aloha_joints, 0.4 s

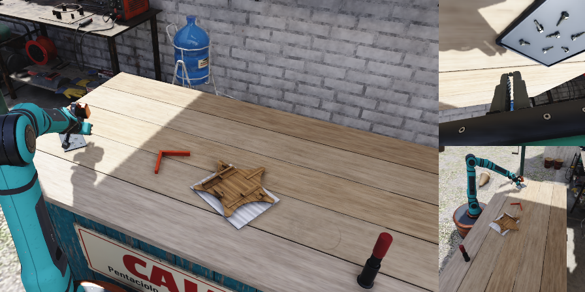R joints -35 4 119 -37 18 47, 674 381 808, 64 23 -73, -33 95 1, 6. Base. Camera -267 -667 1732, 73 32 -61, 41 -91 2
[-0.616, 0.068, 2.072, -0.641, 0.321, 0.824, 0.06, 0.000, 0.000, 0.000]

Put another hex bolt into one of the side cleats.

[-0.439, 0.040, 2.035, -0.184, 0.522, 0.307, 0.00, 0.000, 0.000, 0.000]
